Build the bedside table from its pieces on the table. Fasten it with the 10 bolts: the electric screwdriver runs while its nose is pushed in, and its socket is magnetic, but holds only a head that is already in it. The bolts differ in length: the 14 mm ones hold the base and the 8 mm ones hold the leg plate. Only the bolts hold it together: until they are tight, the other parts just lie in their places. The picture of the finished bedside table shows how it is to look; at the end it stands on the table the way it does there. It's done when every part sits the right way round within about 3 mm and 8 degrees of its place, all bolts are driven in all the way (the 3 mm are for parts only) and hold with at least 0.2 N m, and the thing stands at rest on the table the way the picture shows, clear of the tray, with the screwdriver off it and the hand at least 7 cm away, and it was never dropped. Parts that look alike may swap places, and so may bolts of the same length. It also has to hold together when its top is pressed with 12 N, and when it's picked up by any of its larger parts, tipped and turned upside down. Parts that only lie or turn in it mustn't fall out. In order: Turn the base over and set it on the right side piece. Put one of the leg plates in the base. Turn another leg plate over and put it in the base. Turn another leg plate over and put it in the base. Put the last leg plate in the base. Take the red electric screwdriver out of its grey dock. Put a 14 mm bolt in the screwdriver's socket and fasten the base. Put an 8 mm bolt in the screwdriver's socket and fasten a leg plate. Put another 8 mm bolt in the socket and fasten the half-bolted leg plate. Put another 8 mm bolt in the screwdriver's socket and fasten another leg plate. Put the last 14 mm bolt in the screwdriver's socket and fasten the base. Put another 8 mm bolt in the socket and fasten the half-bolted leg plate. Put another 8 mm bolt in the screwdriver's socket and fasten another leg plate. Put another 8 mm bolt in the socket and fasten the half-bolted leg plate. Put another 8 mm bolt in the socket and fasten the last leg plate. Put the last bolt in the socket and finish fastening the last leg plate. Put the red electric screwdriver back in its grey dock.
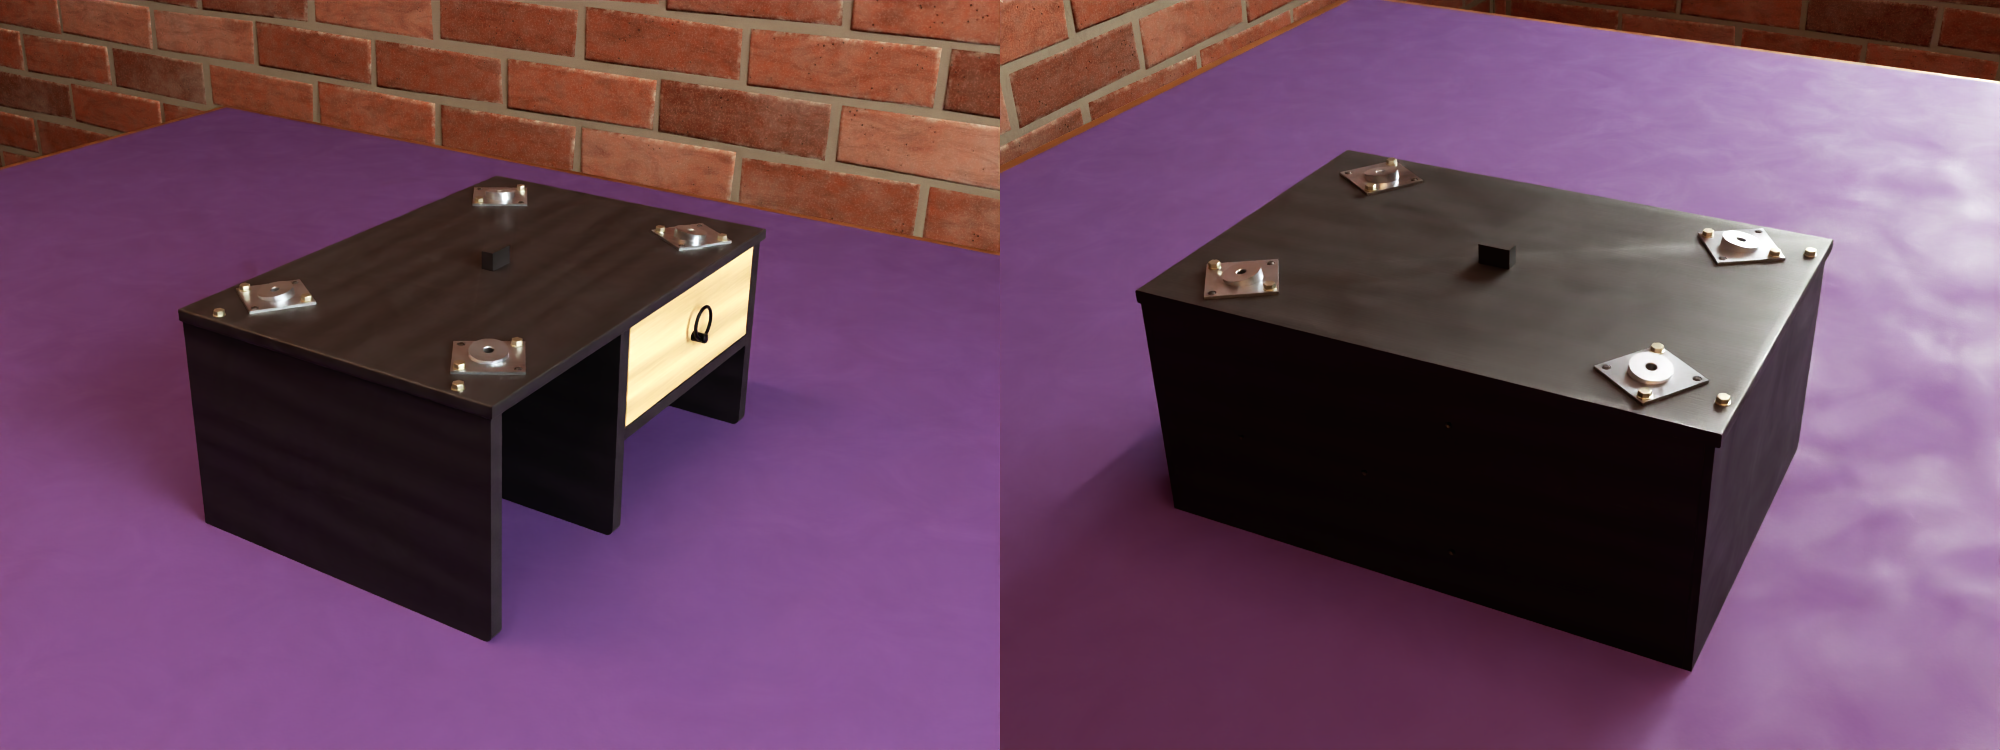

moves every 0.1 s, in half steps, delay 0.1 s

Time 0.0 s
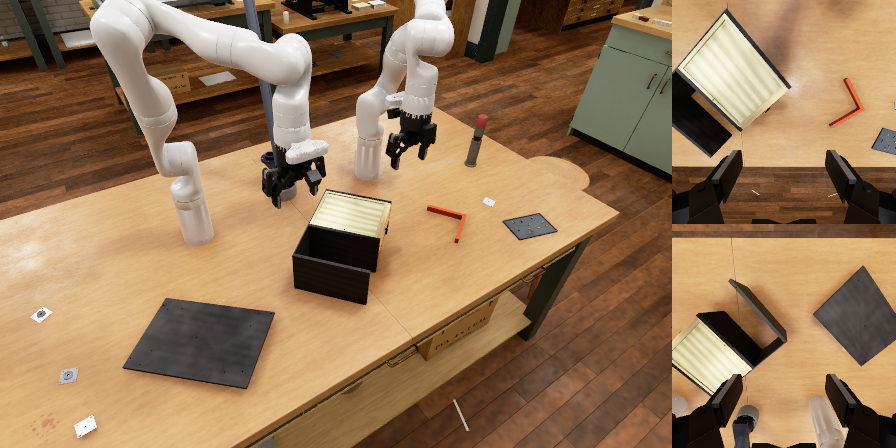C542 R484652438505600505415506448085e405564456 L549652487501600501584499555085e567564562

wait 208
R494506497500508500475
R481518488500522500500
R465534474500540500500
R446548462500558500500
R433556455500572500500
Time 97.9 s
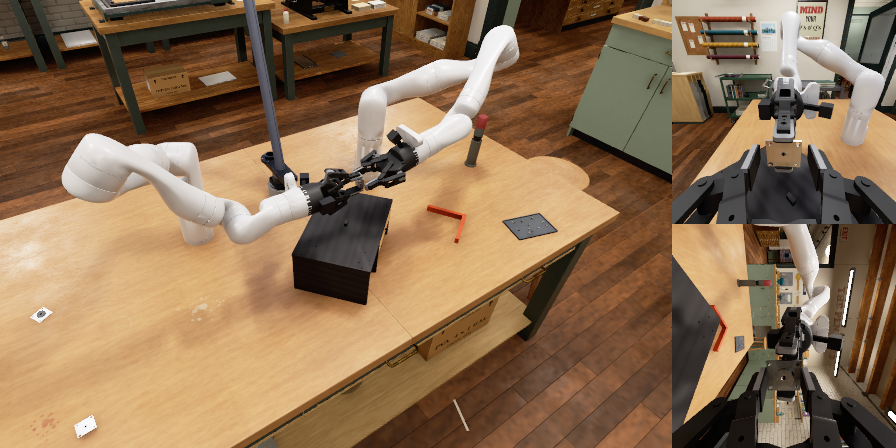C542 R517664473587505549506400499036e400608403 L525657474417518448447500585052e627610573

L530494520
R489500493498500501500 L553488529e481462556
R473502481495498503500 L571484536
R475508475483496507500 L586480534
R492512477469492511500 L595476529
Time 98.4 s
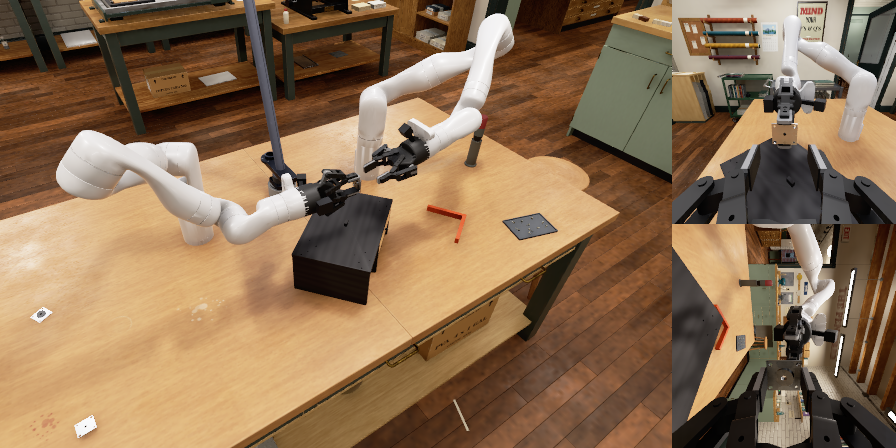C542 R513664469586510550509401505036e395603406 L540654481417518447446500584052e622602588

R504516479460488514500 L599470524
R507518475454486517500 L601466521
R509518474449486520500 L601464516
R512520473446486522500 L599464513e491492517
R512520473446484522500 L581472509
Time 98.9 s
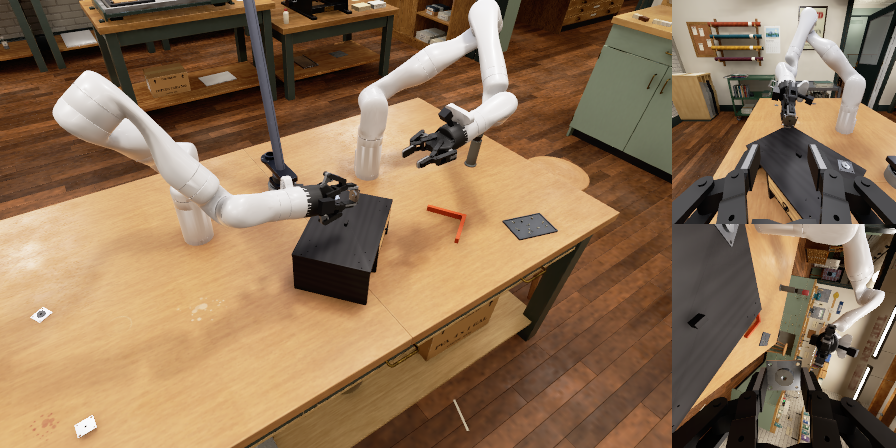C542 R515670462576544548520414547036e401580427 L566645487417518447446500584052e617597598

R511520471443484521500 L559480506
R510520469444484523500 L531488503
R511520471448482522500
R509518472455478521500e557474569
R507516475463474523500
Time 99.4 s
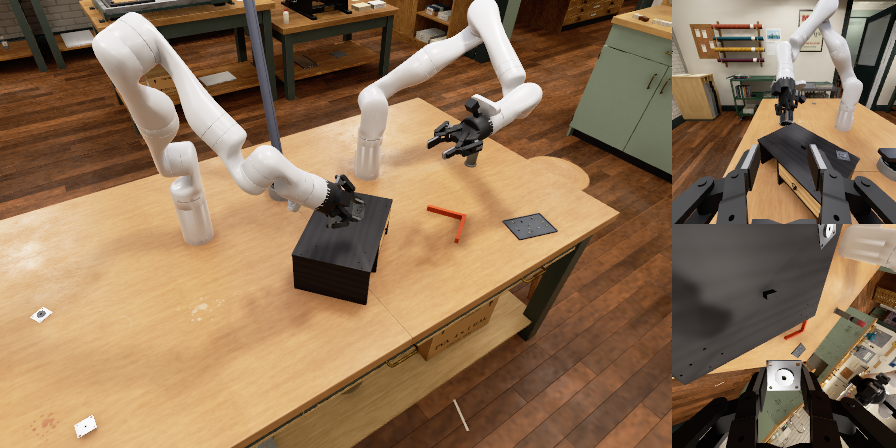C542 R517675454560573533521446582036e414568448 L574642488417518448447500585052e618597598

R506514478466470526500e570496543
R506516478467468528500
R508516477468466529500e578512527
R509520474467466530500
R510524473465464531500
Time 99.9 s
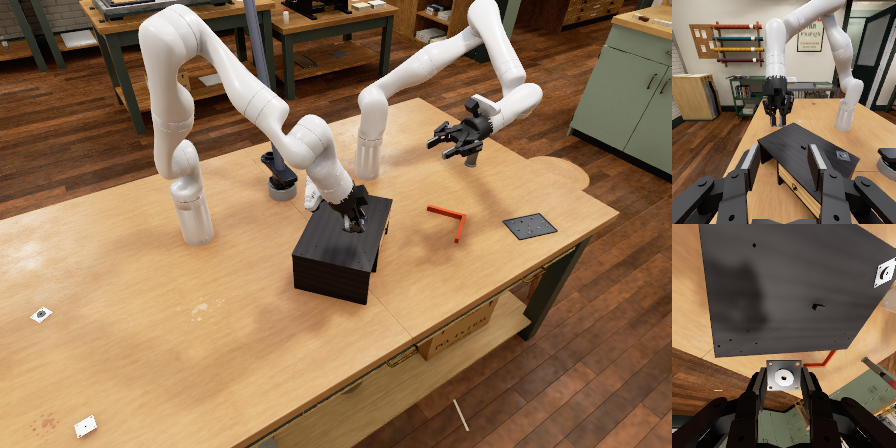C542 R519678446533592520504477597036e433570456 L574642488417518448447500585052e618597598

R509526472463462532500
R509536474466464533500
R508548477470468528500
R504552486479478519500
R498548497
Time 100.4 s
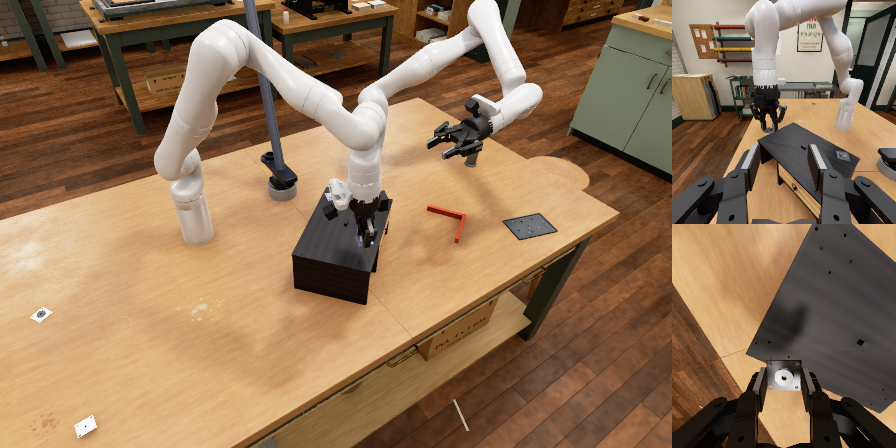C542 R521685437506600497475504597036e452578460 L574642488417518448447500585052e618597598

R498534504498498504500
R498518504
hold
hold
hold
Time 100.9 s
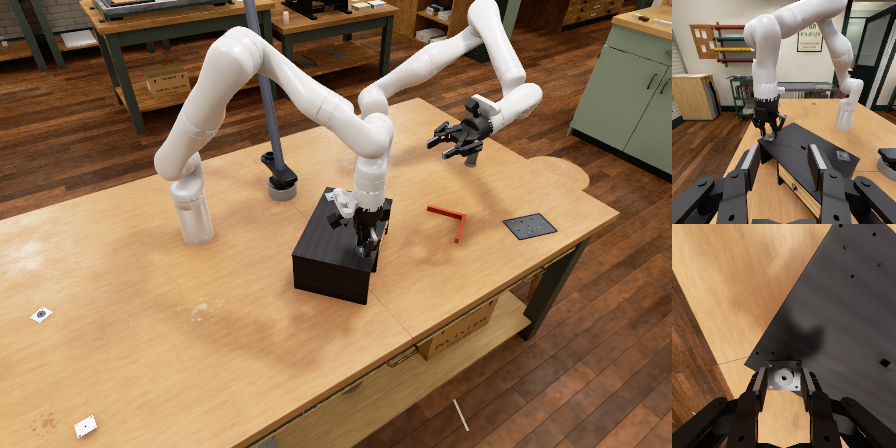C542 R521690437503600494473506596036e454579460 L574642488417518448447500585052e618597598

hold
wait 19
R500502500
R497512499500498500500
R497522499
R497524499
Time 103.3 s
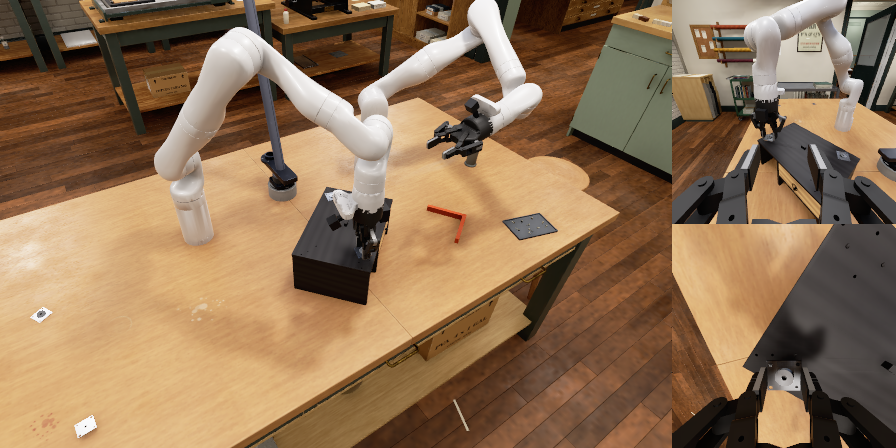C542 R521694437503600495472506596036e454580460 L574642488417518448447500585052e618597598

R500516500499500498500
R500510500
R498506501
R500502500
R500502500
